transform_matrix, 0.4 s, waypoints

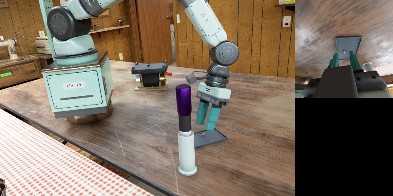R 418 -277 43, -31 -14 -94, 44 -90 -1, 36. Camera 243 -975 408, 0 94 -35, 99 -4 -10
matrix: 0.842 0.440 -0.310 0.418 0.418 -0.898 -0.139 -0.277 -0.340 -0.013 -0.940 0.043; gripper: 0.036

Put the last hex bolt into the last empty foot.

matrix: 0.599 0.429 -0.677 0.420 0.290 -0.903 -0.316 -0.276 -0.747 -0.007 -0.665 0.044
